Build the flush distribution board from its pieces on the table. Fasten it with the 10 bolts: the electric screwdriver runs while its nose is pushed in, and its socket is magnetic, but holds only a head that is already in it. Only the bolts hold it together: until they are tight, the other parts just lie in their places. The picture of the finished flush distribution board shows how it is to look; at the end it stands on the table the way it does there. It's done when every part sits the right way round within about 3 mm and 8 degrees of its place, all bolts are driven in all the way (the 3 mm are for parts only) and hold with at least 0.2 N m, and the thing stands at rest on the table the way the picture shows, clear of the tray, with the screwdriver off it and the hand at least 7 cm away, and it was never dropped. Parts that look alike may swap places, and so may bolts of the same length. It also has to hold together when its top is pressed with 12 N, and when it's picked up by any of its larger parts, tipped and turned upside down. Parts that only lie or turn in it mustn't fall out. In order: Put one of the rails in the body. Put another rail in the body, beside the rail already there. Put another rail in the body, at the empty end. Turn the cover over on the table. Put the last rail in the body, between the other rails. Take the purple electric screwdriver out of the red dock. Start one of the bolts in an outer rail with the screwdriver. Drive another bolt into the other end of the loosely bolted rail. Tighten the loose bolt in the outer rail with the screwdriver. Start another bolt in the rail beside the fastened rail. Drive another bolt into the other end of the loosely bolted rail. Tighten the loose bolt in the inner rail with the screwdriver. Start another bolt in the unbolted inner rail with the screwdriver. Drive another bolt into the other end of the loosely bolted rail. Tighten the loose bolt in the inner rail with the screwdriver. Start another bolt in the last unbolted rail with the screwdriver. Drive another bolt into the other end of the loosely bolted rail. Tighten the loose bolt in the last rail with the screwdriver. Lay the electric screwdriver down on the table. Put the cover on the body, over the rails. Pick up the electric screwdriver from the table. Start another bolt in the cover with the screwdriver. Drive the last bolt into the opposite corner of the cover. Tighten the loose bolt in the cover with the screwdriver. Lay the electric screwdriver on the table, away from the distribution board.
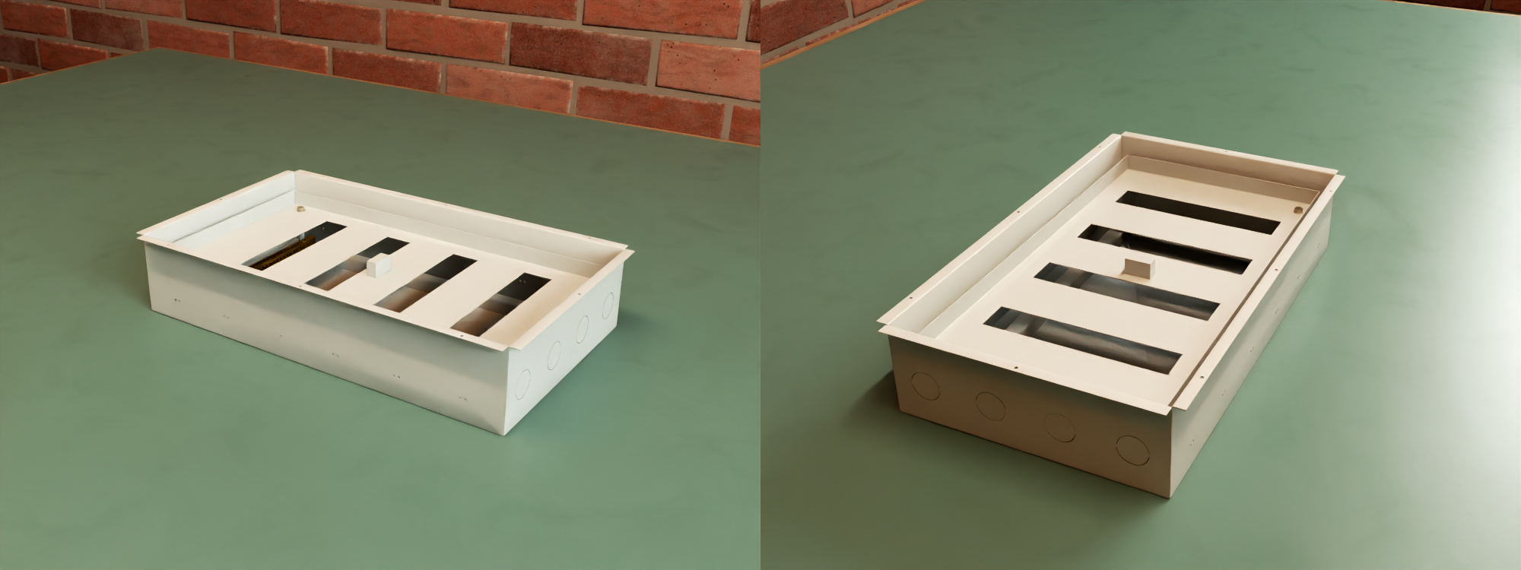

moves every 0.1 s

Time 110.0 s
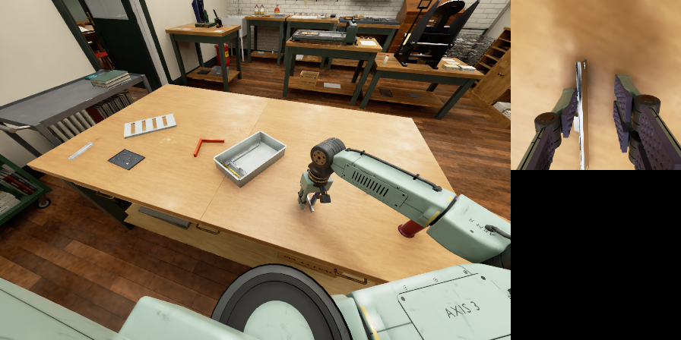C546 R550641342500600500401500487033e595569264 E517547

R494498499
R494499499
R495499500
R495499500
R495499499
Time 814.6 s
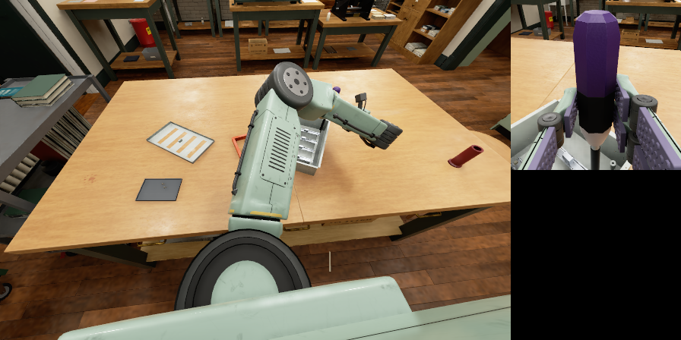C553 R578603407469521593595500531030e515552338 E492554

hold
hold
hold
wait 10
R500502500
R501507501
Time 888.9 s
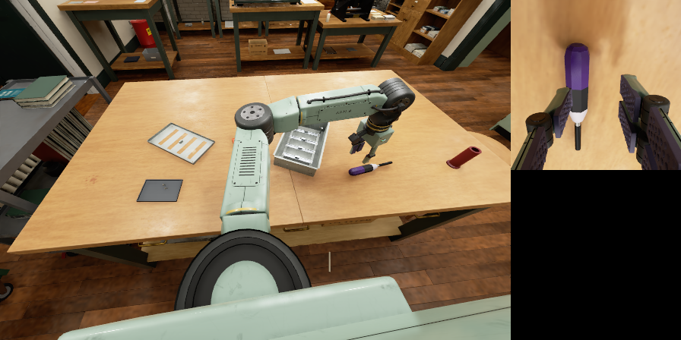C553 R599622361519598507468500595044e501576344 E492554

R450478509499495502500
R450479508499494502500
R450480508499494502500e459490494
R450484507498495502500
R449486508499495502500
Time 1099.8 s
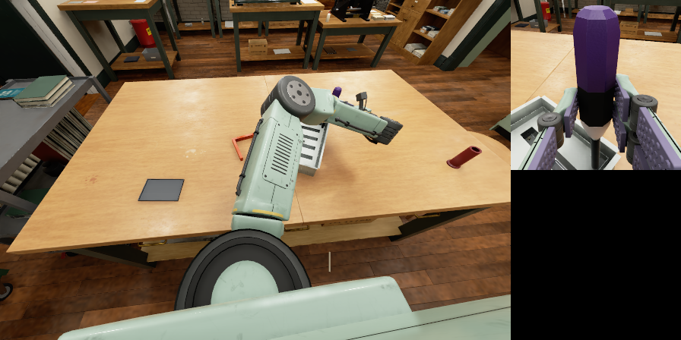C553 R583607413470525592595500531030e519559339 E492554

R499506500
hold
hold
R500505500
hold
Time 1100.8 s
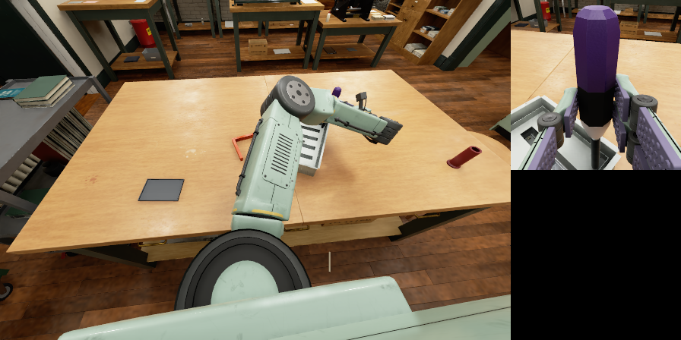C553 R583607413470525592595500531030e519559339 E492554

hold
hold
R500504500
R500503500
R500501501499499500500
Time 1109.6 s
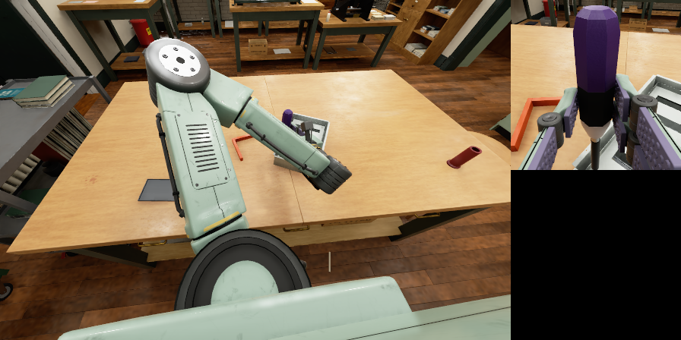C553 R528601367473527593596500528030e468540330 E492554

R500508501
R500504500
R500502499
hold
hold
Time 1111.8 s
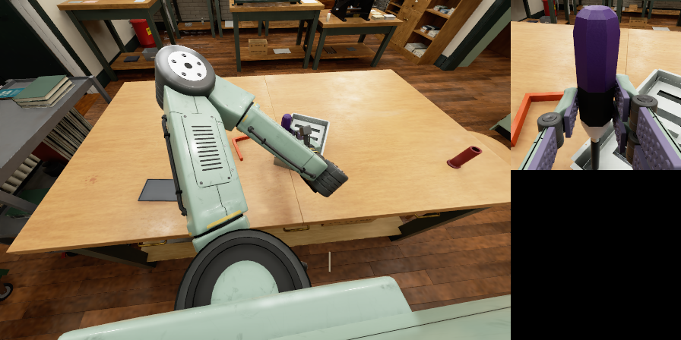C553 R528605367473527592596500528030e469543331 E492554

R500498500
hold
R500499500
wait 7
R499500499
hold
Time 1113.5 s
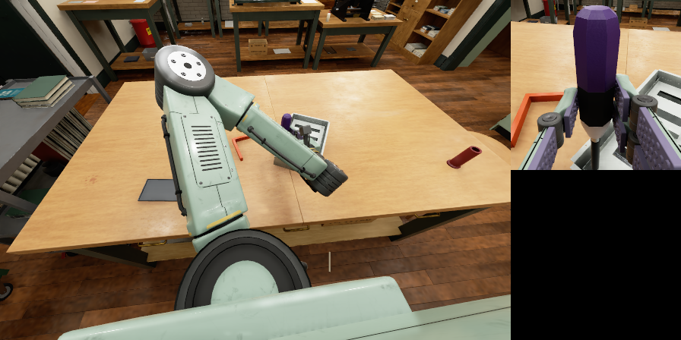C553 R528605368473527592596500528030e469543331 E492554

hold
R500500498
R498500499
R498500501
R499501501
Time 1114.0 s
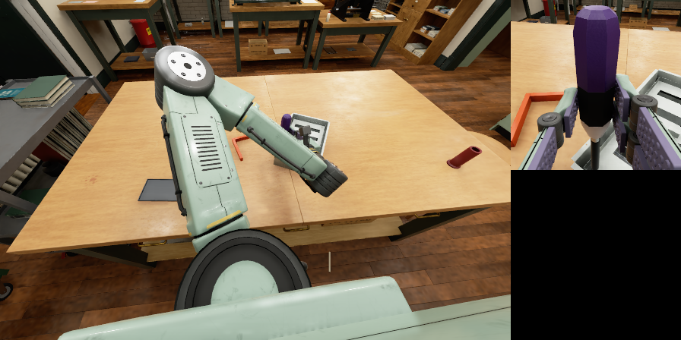C553 R527605367473527593596500528030e469543331 E492554

R500503500
R501504500
R501505500
hold
R500504499
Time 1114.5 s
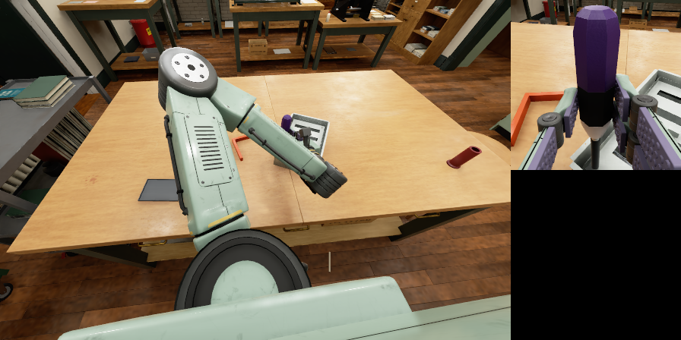C553 R528606367473526593596500528030e469544332 E492554

hold
R499503500
R499503500
R499504500
hold
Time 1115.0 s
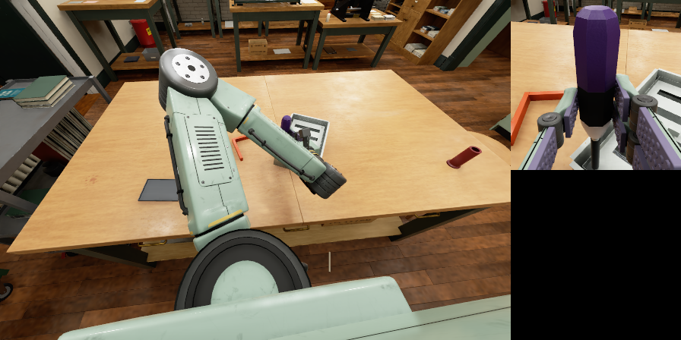C553 R528606367473526593596499528030e469544332 E492554

hold
hold
hold
hold
hold
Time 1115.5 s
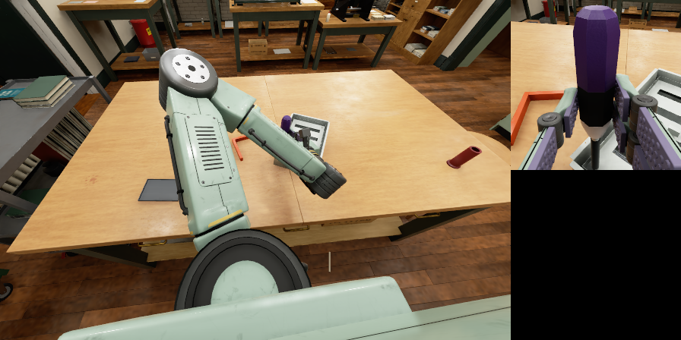C553 R528606367473526593596499528030e469544332 E492554

R499503500
hold
hold
hold
R499503500
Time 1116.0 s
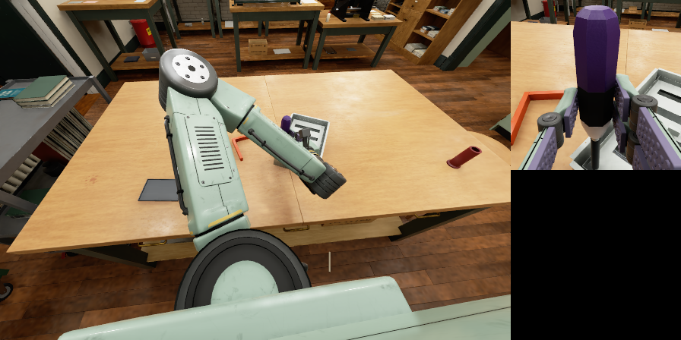C553 R528606367473526593596499528030e469544332 E492554

hold
R500503500
hold
hold
hold
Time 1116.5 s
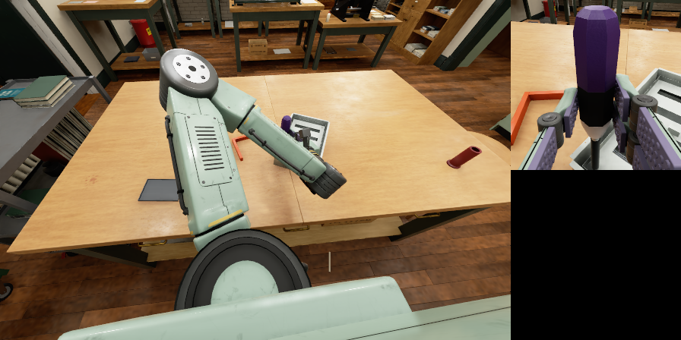C553 R528606367473526593596500528030e470544332 E492554

hold
hold
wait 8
R500501500
R500499500499499501500
R500499500499497500500
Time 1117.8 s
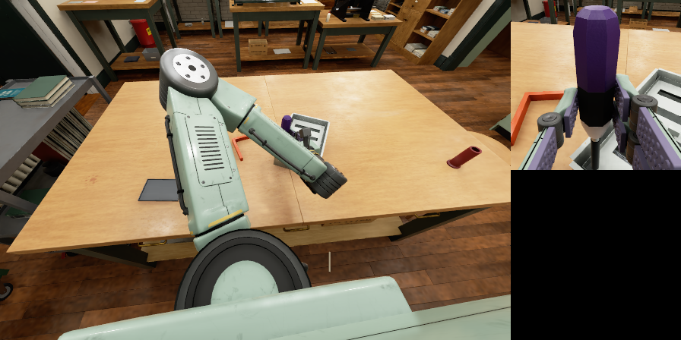C553 R528606367473526593596500528030e470544332 E492554

R499499500499497500500
R500497499500498500500
R500496499500498501500
R500493499
R499492499
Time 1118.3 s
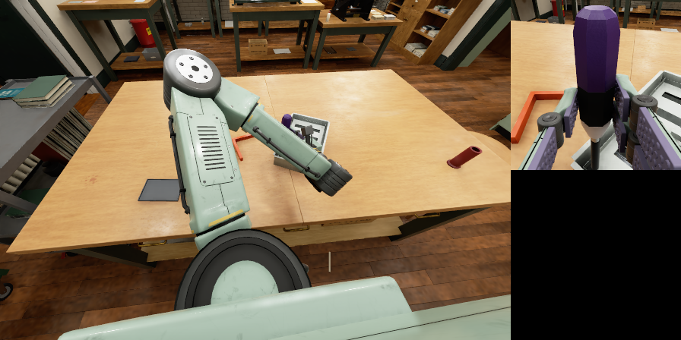C553 R528605367469527591595501532030e471544332 E492554

hold
R500498500
hold
hold
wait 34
R500495500
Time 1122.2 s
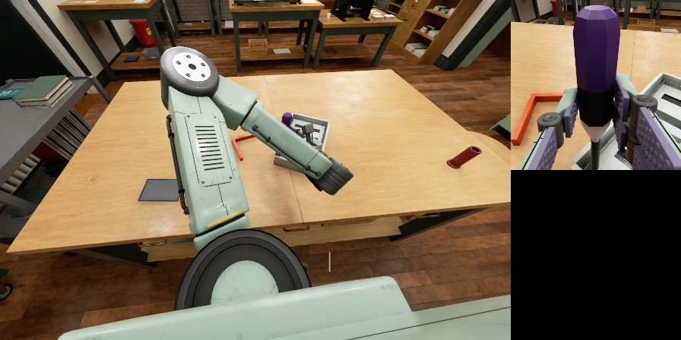C553 R528603367469527591595501532030e470544332 E492554

R500486500
R497478500498499499500
R492476500493498497500
R482483501485495494500
R469497502476491490500
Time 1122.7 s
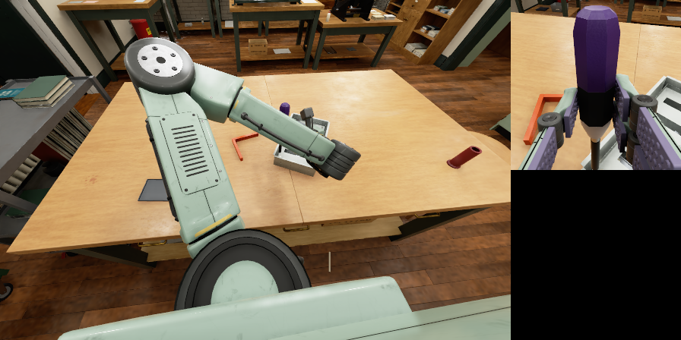C553 R524595367467539586593501536030e460539325 E492554

R460510501471489487500
R455518498470488485500e444524470
R455523494471489483500
R454528490471489482500
R453532487471488481500
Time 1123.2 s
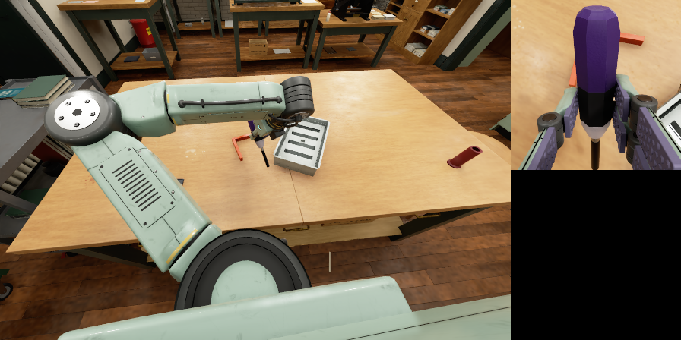C553 R501605365472585544584500554030e432553310 E492554

R454535483472489480500e462542464
R453540478472488478500
R454544473474488477500
R460546472477489479500e477547459
R467545473480491481500
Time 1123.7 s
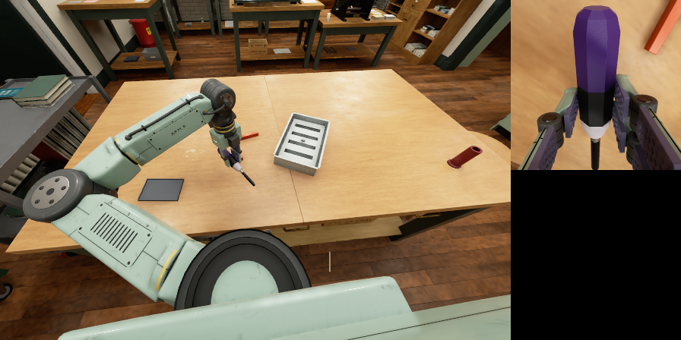C553 R477626353507600495571499571030e415578288 E492554

R478538479486494486500
R489529488493497493500e497521485
R497517496498499499500
R500507500
hold
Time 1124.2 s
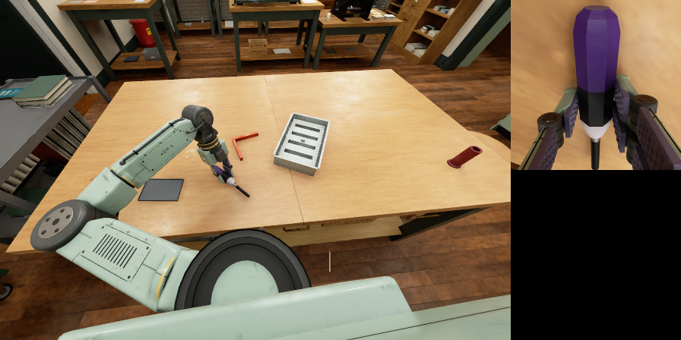C553 R471640347520596483566500575030e413589281 E492554

hold
hold
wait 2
R500501500
R499502500
R499503500
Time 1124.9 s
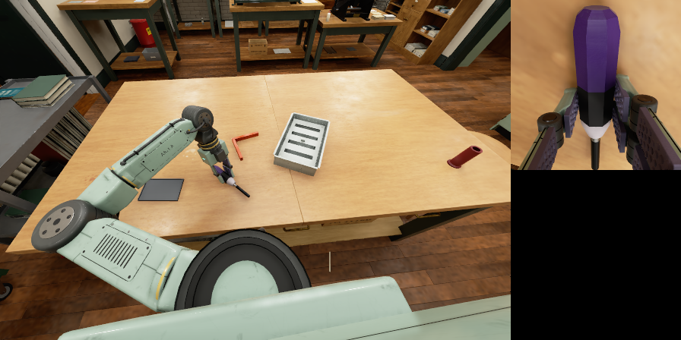C553 R471640348520596483566499575030e413589281 E492554

R500499500
hold
R500499500
hold
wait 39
R500500500500500500516
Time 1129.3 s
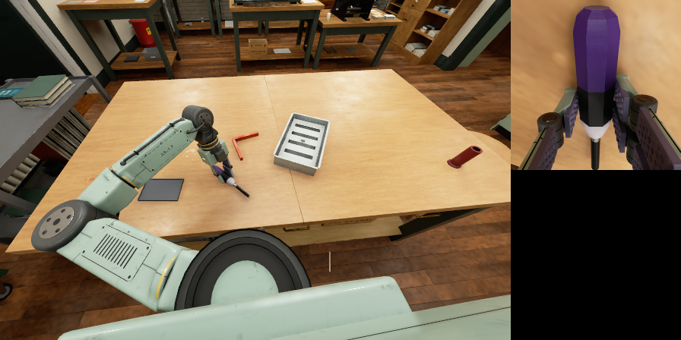C553 R471640348520596483566500575030e413589281 E492554

hold
R499500500
hold
R500499500
R500493500
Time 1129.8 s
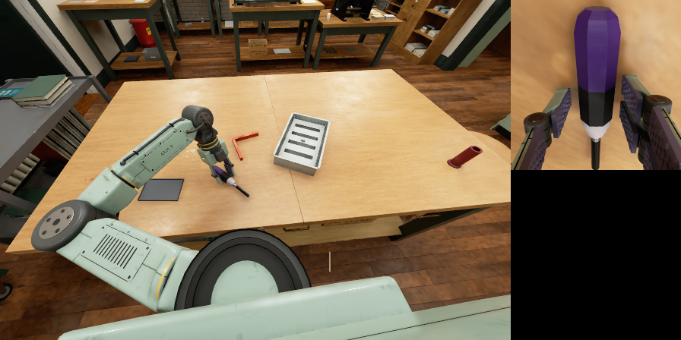C553 R471640348520596483566500575046e413589281 E492554

R500485500
R501478500
R501474500
R500478500
R499484501e500489502
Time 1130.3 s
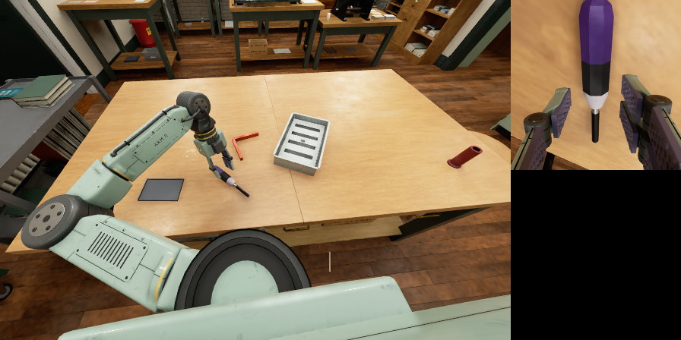C553 R471629348520597483566500575046e413585282 E492554

R499493501
hold
R500500500
hold
hold
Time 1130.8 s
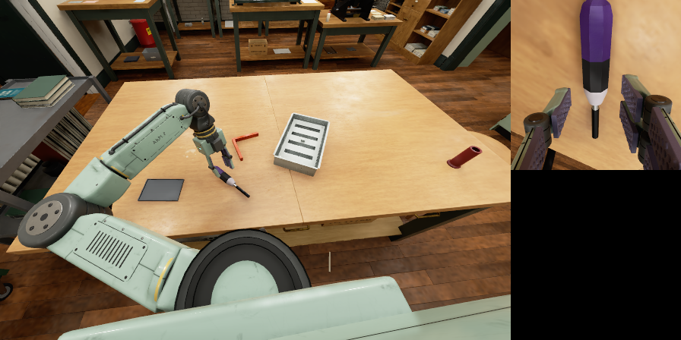C553 R471628348520596483566500575046e413583282 E492554

hold
hold
hold
hold
hold
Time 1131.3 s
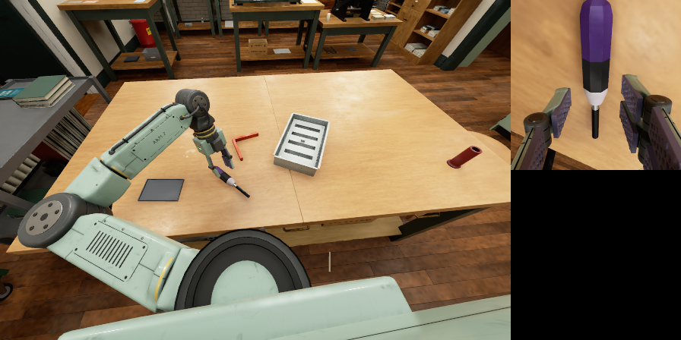C553 R471628348520596483566500575046e413583282 E492554

done
